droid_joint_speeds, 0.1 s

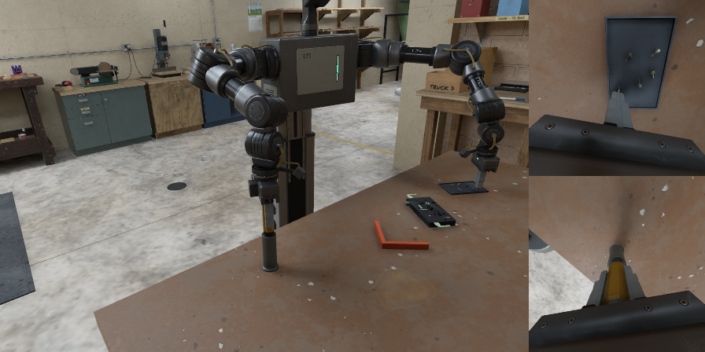R joints 99 45 -122 75 -66 12 47, 574 -460 153, 1 0 -100, 96 -29 1, 28. L joints 91 38 -143 74 -39 14 -173, 551 448 28, 0 0 -100, -82 57 0, 0. Torso joints 770. Base. Camera 1315 -807 624, -84 39 -39, 44 90 -5

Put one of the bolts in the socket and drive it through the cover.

[0.00, 0.01, 0.00, 0.00, 0.00, 0.00, 0.00, 1.00, -0.03, 0.00, 0.01, 0.04, 0.02, -0.06, 0.03, 1.00, -0.001, 0.000, 0.000, 0.00]
